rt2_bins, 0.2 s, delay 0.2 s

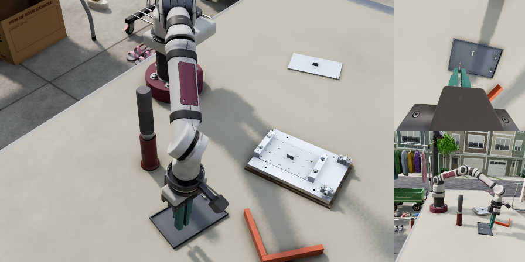R 359 -385 53, -9 2 -100, 13 99 1, 6. Camera 716 -785 821, -45 57 -69, 77 63 1

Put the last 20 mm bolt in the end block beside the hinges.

0 139 158 138 146 100 152 255
